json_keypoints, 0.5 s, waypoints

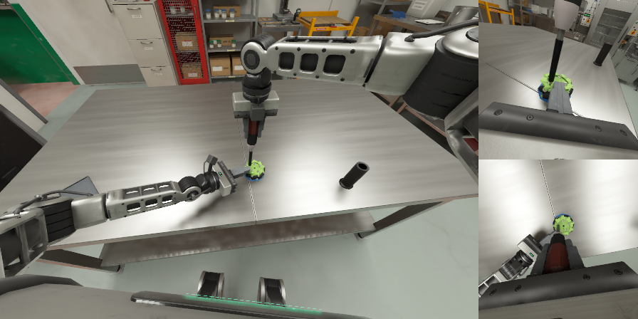R 491 -1 197, 0 0 -100, 20 -98 0, 30. L 463 12 45, 56 -80 -21, -82 -58 0, 0. Base. Head 5 50. Camera 117 7 518, 64 6 -77, 9 -100 0
{"right": {"points": [491.3, -0.7, 317.1, 486.4, 23.7, 197.1, 496.3, -24.8, 197.1]}, "left": {"points": [395.5, 108.3, 69.9, 454.9, 6.7, 44.9, 471.3, 18.2, 44.9]}, "base": [0.0, 0.0, 0.000], "head": [0.088, 0.874]}

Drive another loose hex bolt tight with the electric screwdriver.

{"right": {"points": [491.1, -0.8, 308.2, 487.2, 18.7, 188.2, 495.1, -20.1, 188.2]}, "left": {"points": [395.3, 108.3, 69.9, 454.7, 6.5, 45.0, 471.3, 18.2, 45.0]}}
